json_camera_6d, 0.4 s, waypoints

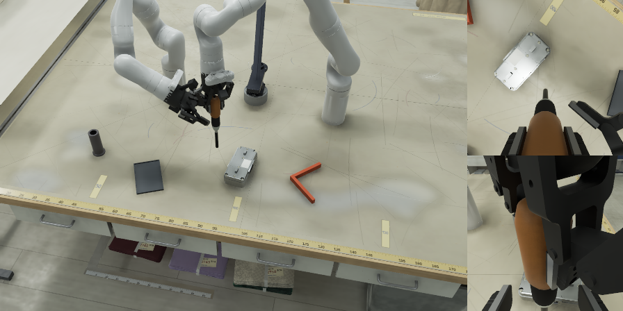R -91 -139 1644, 83 49 25, -21 71 -68, 63. L -62 -168 1607, 2 70 71, -92 29 -26, 36. Camera 1328, -1 -69 -72
{"right": {"position": [-0.091, -0.139, 1.644], "rotation": [0.510, -0.511, -0.692, -0.210, 0.706, -0.676], "gripper": 0.063}, "left": {"position": [-0.062, -0.168, 1.607], "rotation": [0.391, 0.651, -0.651, -0.920, 0.294, -0.259], "gripper": 0.036}}

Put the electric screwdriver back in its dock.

{"right": {"position": [-0.072, -0.128, 1.651], "rotation": [0.510, -0.510, -0.692, -0.211, 0.706, -0.676], "gripper": 0.063}, "left": {"position": [-0.062, -0.169, 1.606], "rotation": [0.391, 0.651, -0.651, -0.920, 0.294, -0.259], "gripper": 0.000}}
